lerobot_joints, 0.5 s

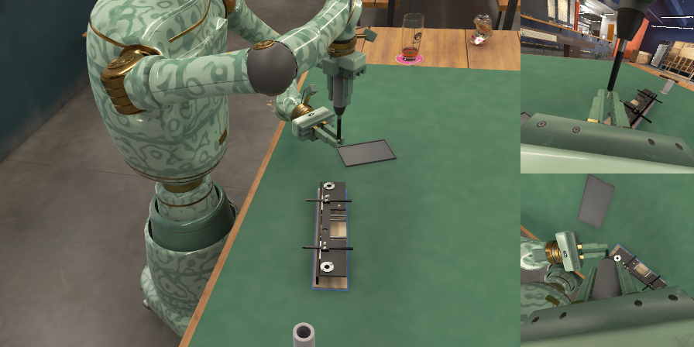R joints 112 11 -94 90 137 -107 53, 471 7 255, 0 0 -100, 86 -50 0, 33. L joints 39 40 -76 118 -41 -40 -79, 464 14 122, 76 -65 -7, -65 -76 1, 12. Torso joints 281. Base. Camera 616 -1026 856, -26 74 -62, 96 27 -9
{"right_j1.pos": 112.4, "right_j2.pos": 10.5, "right_j3.pos": -94.1, "right_j4.pos": 89.8, "right_j5.pos": 136.5, "right_j6.pos": -107.0, "right_j7.pos": 53.0, "right_grip.pos": 30, "left_j1.pos": 38.7, "left_j2.pos": 39.6, "left_j3.pos": -76.4, "left_j4.pos": 118.3, "left_j5.pos": -40.7, "left_j6.pos": -39.8, "left_j7.pos": -79.4, "left_grip.pos": 11, "t1.pos": 281.2, "forward.pos": 0.0, "left.pos": 0.0, "turn_left.pos": 0.0}

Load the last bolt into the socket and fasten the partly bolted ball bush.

{"right_j1.pos": 114.5, "right_j2.pos": 19.7, "right_j3.pos": -93.9, "right_j4.pos": 96.1, "right_j5.pos": 138.9, "right_j6.pos": -108.9, "right_j7.pos": 51.2, "right_grip.pos": 1, "left_j1.pos": 37.7, "left_j2.pos": 43.3, "left_j3.pos": -76.7, "left_j4.pos": 122.7, "left_j5.pos": -39.0, "left_j6.pos": -41.0, "left_j7.pos": -80.3, "left_grip.pos": 11, "t1.pos": 281.4, "forward.pos": 0.0, "left.pos": 0.0, "turn_left.pos": 0.0}
